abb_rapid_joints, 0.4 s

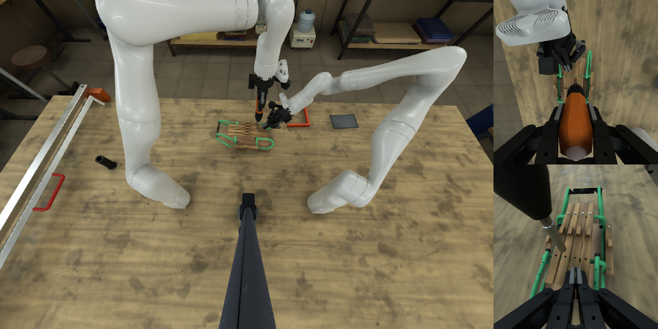R joints -33 65 -65 108 16 34 70, 438 -82 101, -17 70 -69, 99 12 -12, 1. L joints 29 33 -33 71 19 82 29, 410 -37 283, 0 4 -100, -100 0 0, 33. Camera -101 2 803, 41 1 -91, 3 -100 0
T_ROB_R: MoveAbsJ [-33.4,65.2,-64.5,108.2,16.3,34.0,70.3], vmax, fine, tool0;
T_ROB_R: g_MoveTo 1.2;
T_ROB_L: MoveAbsJ [29.0,33.0,-32.9,71.3,18.5,82.1,29.4], vmax, fine, tool0;
T_ROB_L: g_MoveTo 33.4;

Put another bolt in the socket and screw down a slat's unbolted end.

T_ROB_R: MoveAbsJ [-33.1,65.4,-64.0,108.2,16.5,33.9,70.2], vmax, fine, tool0;
T_ROB_R: g_MoveTo 6.0;
T_ROB_L: MoveAbsJ [29.1,33.2,-32.8,72.5,18.7,80.7,29.0], vmax, fine, tool0;
T_ROB_L: g_MoveTo 23.2;
